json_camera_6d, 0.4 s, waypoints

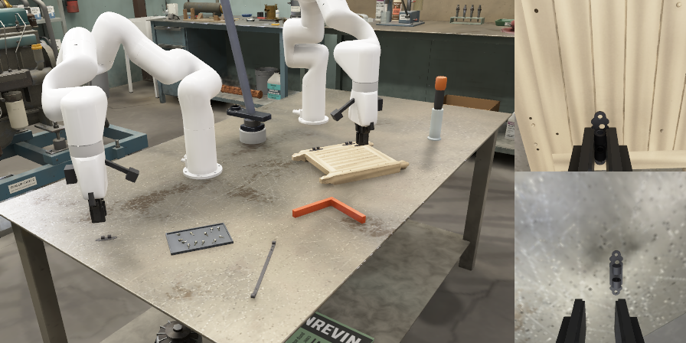R -385 93 1144, 3 92 39, 20 38 -91, 22. L 329 -109 1483, 4 92 40, -31 -37 88, 9. Camera 596, -3 -92 -39
{"right": {"position": [-0.385, 0.093, 1.144], "rotation": [0.980, -0.107, 0.169, 0.197, 0.377, -0.905], "gripper": 0.022}, "left": {"position": [0.329, -0.109, 1.483], "rotation": [-0.949, 0.156, -0.275, -0.314, -0.365, 0.876], "gripper": 0.009}}

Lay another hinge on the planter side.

{"right": {"position": [-0.385, 0.093, 1.144], "rotation": [0.980, -0.107, 0.169, 0.197, 0.377, -0.905], "gripper": 0.022}, "left": {"position": [0.284, -0.071, 1.416], "rotation": [-0.941, 0.161, -0.297, -0.336, -0.358, 0.871], "gripper": 0.000}}
